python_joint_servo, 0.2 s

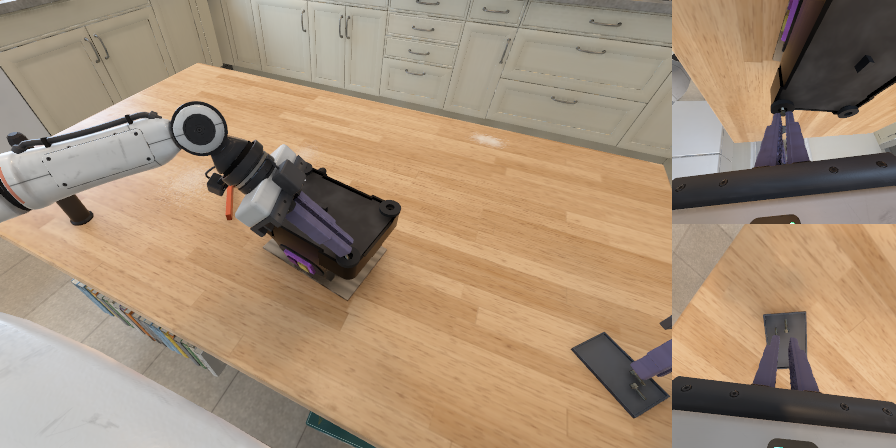R joints 65 52 -72 88 75 -88 0, 497 -323 58, 0 0 -100, -56 83 0, 16. L joints 45 66 -49 114 101 -60 -42, 442 162 160, 17 -67 -72, 97 24 1, 7. Torso joints 348. Base. Head 25 47. Camera 142 33 557, 62 29 -73, 42 -91 0
right.servo_j([1.140, 0.909, -1.253, 1.543, 1.310, -1.536, -0.003])
right.gripper.move(0.016)
left.servo_j([0.793, 1.154, -0.864, 1.991, 1.769, -1.040, -0.727])
left.gripper.move(0.007)
torso.move(0.348)
base.move(0.000, 0.000, 0.000)
head.move(0.435, 0.821)

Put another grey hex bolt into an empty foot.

left.servo_j([0.812, 1.148, -0.872, 1.998, 1.742, -1.063, -0.693])
left.gripper.move(0.000)
